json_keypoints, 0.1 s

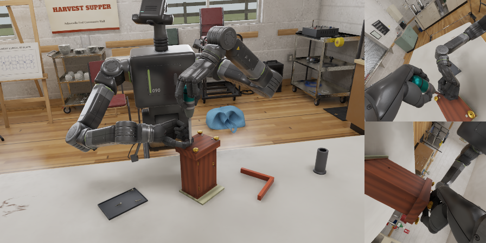R 495 53 205, 56 80 -20, -82 58 0, 0, tips 17 40 105, 19 54 107, 6 44 66, -10 42 59, -21 40 54. L 487 51 348, 4 -7 -100, -45 89 -8, 27, tips 16 -28 124, 24 -70 126, 6 -71 125, -10 -43 56, -22 -42 51. Base. Camera 1331 -71 654, -91 10 -40, 13 99 -5
{"right": {"points": [427.8, -43.3, 229.8, 503.6, 47.0, 205.5, 487.2, 58.5, 205.4], "thumb": [17.3, 40.5, 105.3], "index": [18.9, 53.8, 107.3], "middle": [6.3, 43.6, 66.3], "ring": [-10.2, 41.9, 59.0], "little": [-21.4, 40.2, 53.7]}, "left": {"points": [482.5, 58.9, 467.5, 476.6, 71.6, 346.0, 497.6, 29.4, 349.8], "thumb": [15.8, -28.0, 123.9], "index": [23.8, -69.7, 125.7], "middle": [6.2, -70.8, 125.2], "ring": [-10.2, -42.8, 56.4], "little": [-22.1, -41.6, 51.3]}, "base": [0.0, 0.0, 0.000]}

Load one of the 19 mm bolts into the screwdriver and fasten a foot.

{"right": {"points": [427.6, -43.4, 229.7, 503.5, 46.9, 205.4, 487.1, 58.4, 205.3], "thumb": [17.7, 43.0, 103.7], "index": [19.0, 52.3, 106.4], "middle": [6.2, 44.2, 66.0], "ring": [-10.3, 41.9, 58.8], "little": [-21.1, 40.7, 53.2]}, "left": {"points": [481.7, 58.4, 477.7, 479.2, 64.3, 356.8, 493.6, 35.3, 359.5], "thumb": [16.8, -44.0, 119.0], "index": [22.8, -63.2, 124.3], "middle": [6.7, -61.9, 122.3], "ring": [-10.2, -43.1, 56.9], "little": [-21.7, -41.4, 51.3]}, "base": [0.0, -0.2, 0.000]}
